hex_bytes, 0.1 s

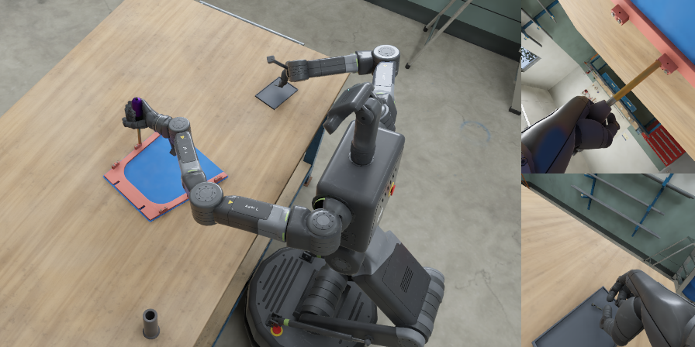R 273 1601 1608, -22 97 9, 27 -3 96, 0, tips 17 36 106, 18 58 108, 7 43 74, -10 41 66, -21 39 59. L -281 1474 1257, -99 10 -13, 11 -14 -98, 0, tips 36 -63 103, 20 -35 71, 6 -34 71, -9 -29 66, -21 -29 65. Base. Camera 1631, 10 80 59, 99 -12 0

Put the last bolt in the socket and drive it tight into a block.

800800800800800800FFF80080080080080080080080080080080080080080080081E802802800800800FFF800800800800800800800800800800800800800800800800800800
